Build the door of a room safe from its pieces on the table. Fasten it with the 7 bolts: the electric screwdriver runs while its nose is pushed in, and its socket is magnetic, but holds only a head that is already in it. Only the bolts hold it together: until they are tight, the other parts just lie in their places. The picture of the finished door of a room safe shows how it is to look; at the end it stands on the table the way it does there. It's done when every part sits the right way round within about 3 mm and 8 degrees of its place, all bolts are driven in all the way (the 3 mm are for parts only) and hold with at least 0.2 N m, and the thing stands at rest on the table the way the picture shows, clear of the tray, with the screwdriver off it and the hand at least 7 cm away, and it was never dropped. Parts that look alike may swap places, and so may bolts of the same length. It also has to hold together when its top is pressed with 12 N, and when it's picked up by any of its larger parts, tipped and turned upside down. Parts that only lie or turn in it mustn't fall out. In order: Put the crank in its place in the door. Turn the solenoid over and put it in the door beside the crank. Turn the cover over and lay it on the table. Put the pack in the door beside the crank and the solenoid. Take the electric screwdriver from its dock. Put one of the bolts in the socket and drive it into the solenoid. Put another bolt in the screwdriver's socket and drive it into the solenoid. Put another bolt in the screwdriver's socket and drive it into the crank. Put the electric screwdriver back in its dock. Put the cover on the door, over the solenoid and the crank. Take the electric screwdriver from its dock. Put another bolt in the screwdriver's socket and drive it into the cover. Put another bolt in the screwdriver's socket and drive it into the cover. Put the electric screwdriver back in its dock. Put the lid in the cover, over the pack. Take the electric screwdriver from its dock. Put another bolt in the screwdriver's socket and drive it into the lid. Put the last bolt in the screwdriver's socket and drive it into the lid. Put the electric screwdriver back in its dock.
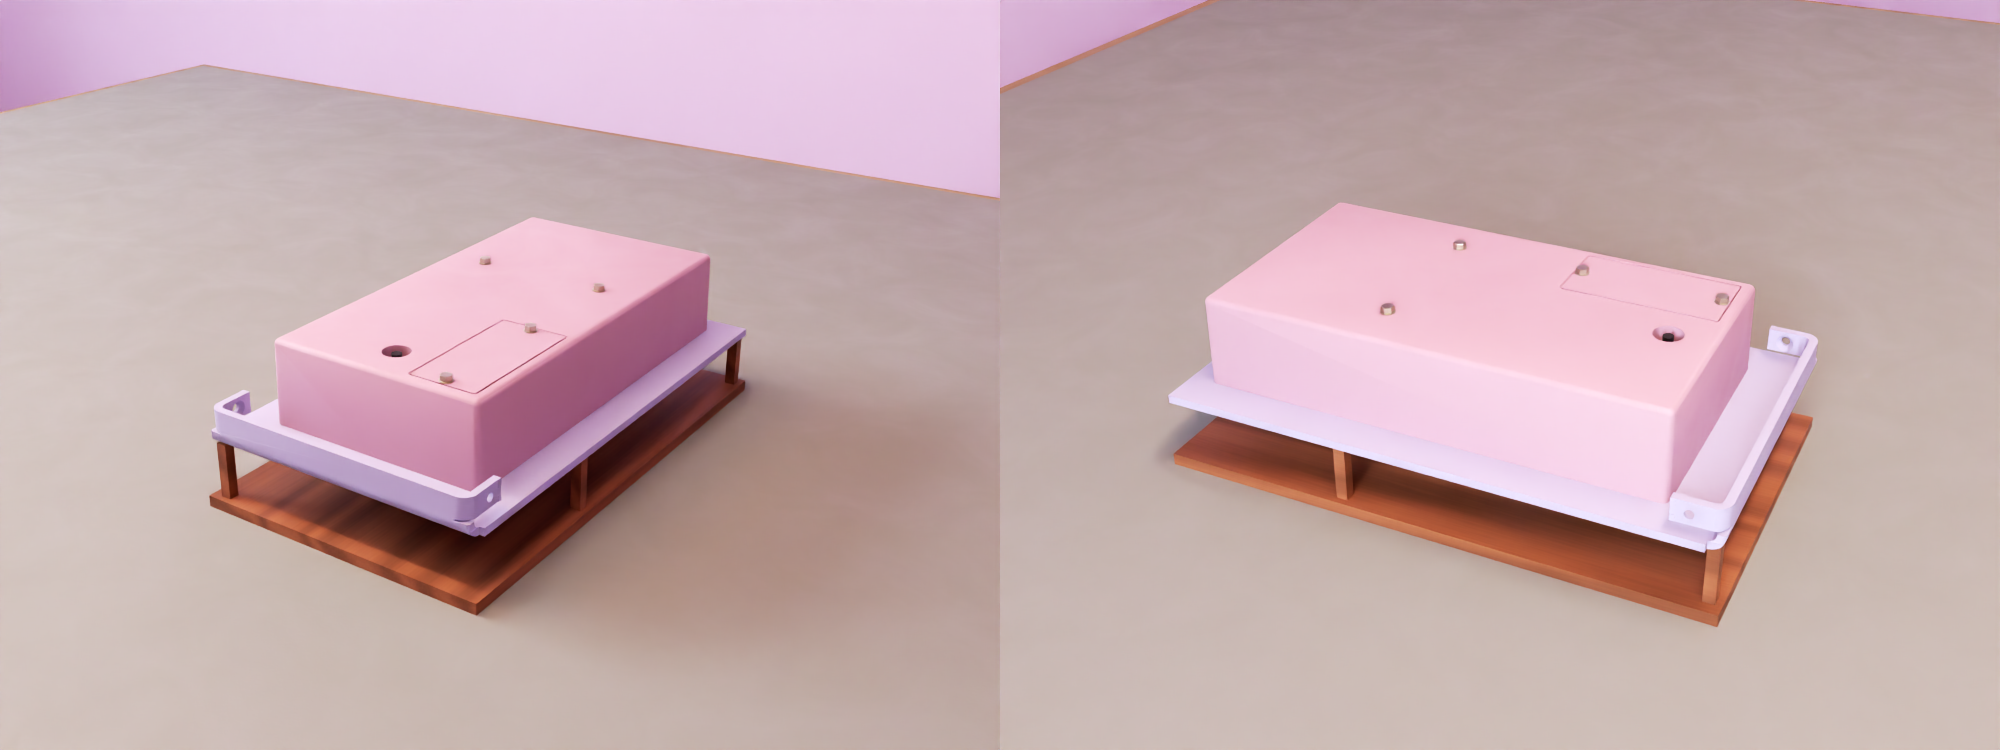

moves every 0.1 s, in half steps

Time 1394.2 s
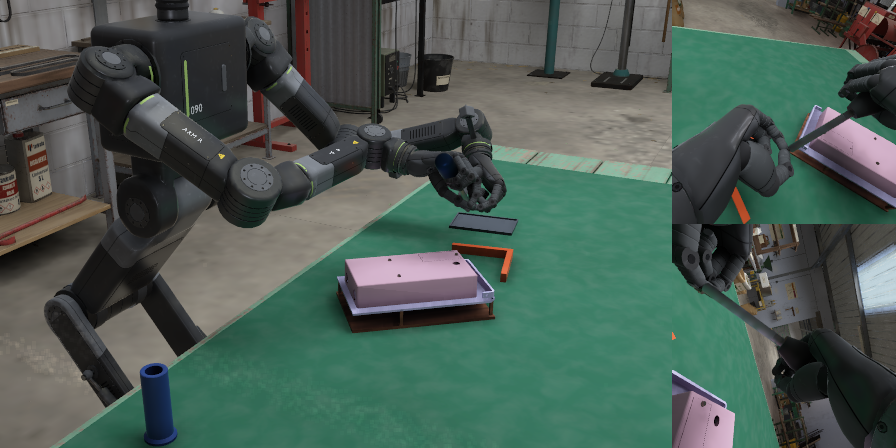C521 R561628612542561433587453512000t516544623i524552625m506550624r490537575l477536573e461612585 L569644644448563443420487558000t517461606i519449608m506455563r490457556l478458551e505630710

L496490493
L494488494
L493488493499502499500
L493488493
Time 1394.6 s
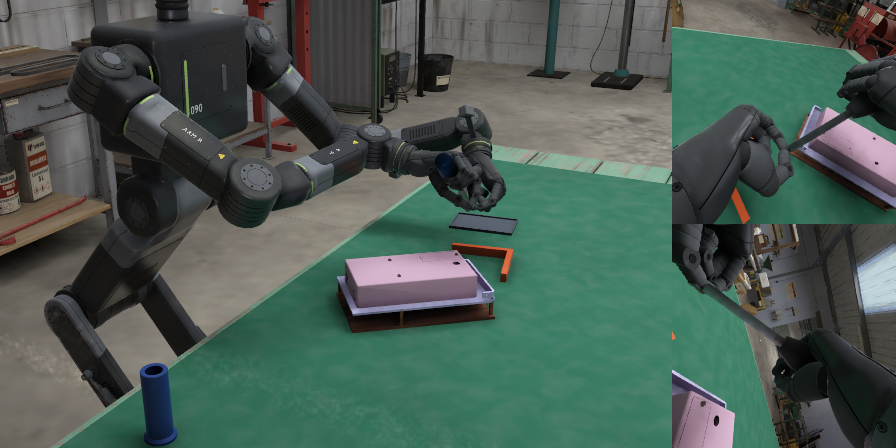C521 R561628612542561433587453512000t516544623i524552625m506550624r490537575l477536573e461612585 L569644644448563443420487559000t517461606i519449608m506455563r490457556l478458551e505630710

hold
L495490491
hold
hold
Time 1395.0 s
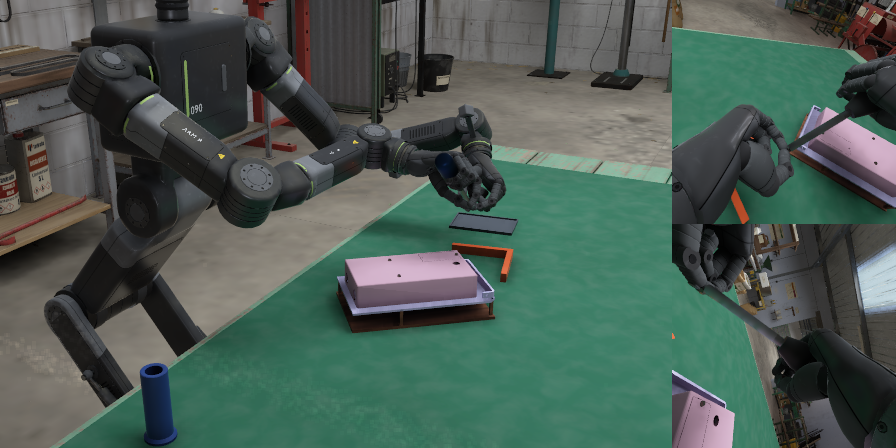C521 R561628611542561433587453512000t516544623i524552625m506550624r490537575l477536572e461612585 L568643644448563443420487559000t517461606i519449608m506455563r490457556l478458551e505630710

hold
hold
L496490493500500500500
L496490493500496503500
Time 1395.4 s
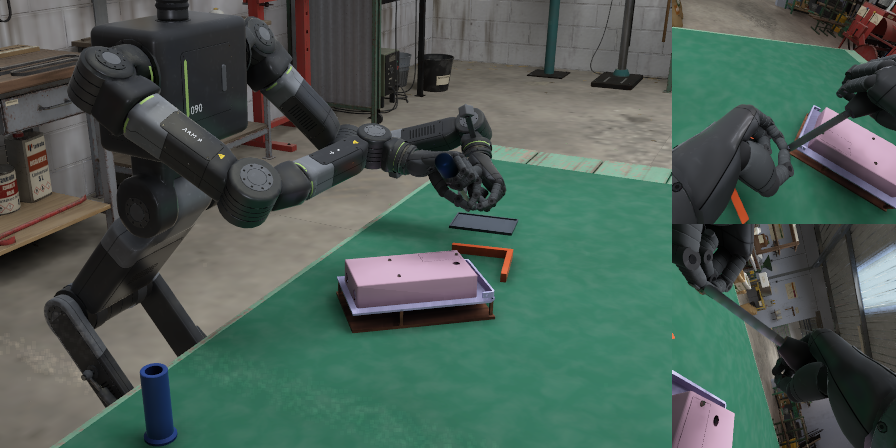C521 R561628611542561433587453512000t516544623i524552625m506550624r490537575l477536572e461612584 L568643644448563443420487558000t517461606i519449608m506455563r490457556l478458551e505630710

L494492494498494507500
L494492494498492507500
L494492494500492508500
L494492494500492508500
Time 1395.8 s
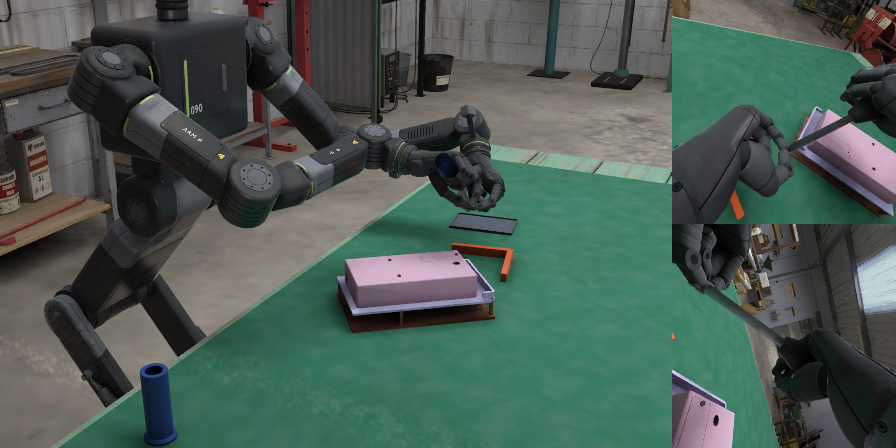C521 R561628611542561433587453512000t516544623i524552625m506550624r490537575l477536572e461612584 L568643644448561440418483555000t517461606i519449608m506455563r490457556l478458551e504630710

L494492494498492507500
L494490494498494504500
L496490493498496504500
hold
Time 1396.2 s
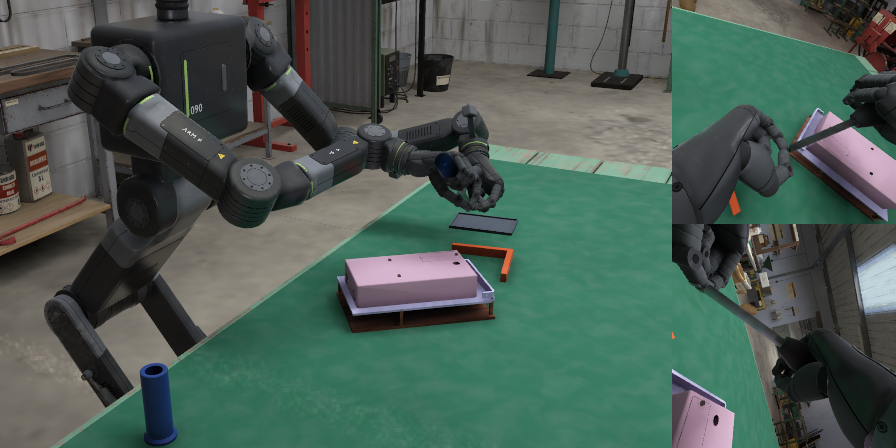C521 R561628611542561432587453512000t516544623i524552625m506550624r490537575l477536572e461612584 L568643644447558437416479551000t517461606i519449608m506455563r490457556l478458551e503631710

hold
Lt503485489i503513491
hold
hold
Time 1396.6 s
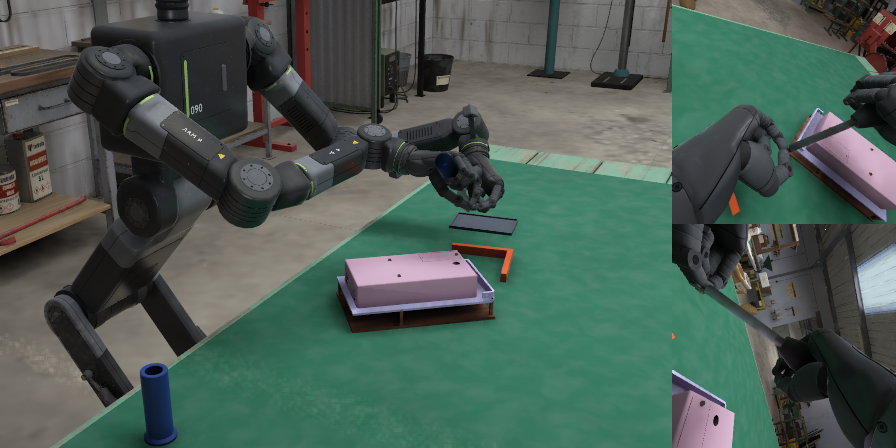C521 R561628611542561432587453512000t516544623i524552625m506550624r490537575l477536572e461612584 L568643644447557437416479551000t517460606i519448609m506455563r490457556l478458551e503631710

hold
hold
hold
L496492496
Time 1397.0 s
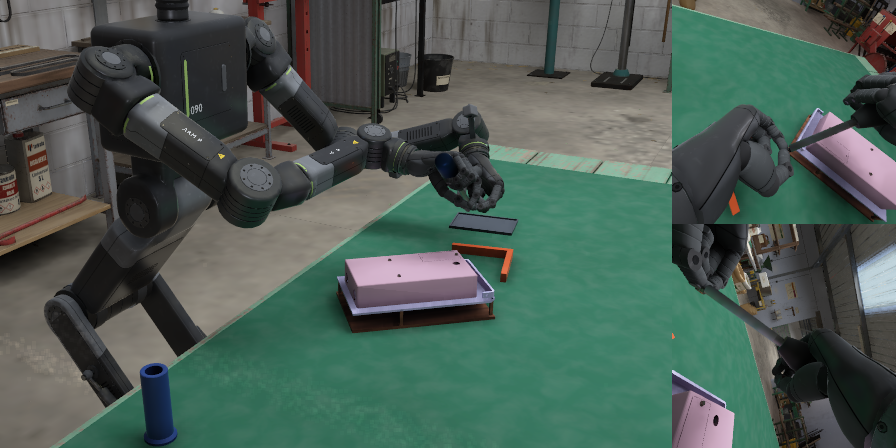C521 R561628611542561433587453512000t516544623i524552625m506550624r490537575l477536572e461612584 L568643644447557437416479551000t517460606i519448609m506455563r490457556l478458551e503631710

L497494497
L500496500
L501498499
L503500500
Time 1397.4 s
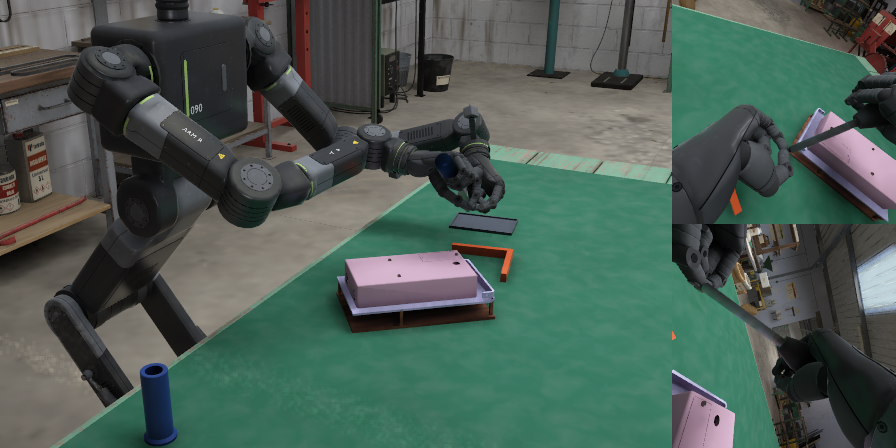C521 R561628612542561432587453512000t516544623i523552625m506550624r490537575l477536572e461612585 L569644644447557437417479551000t517460606i519448609m506455563r490457556l478458551e503631710

L501500501
L501500504502502496500
L503502506502508490500
L504502504502514484500
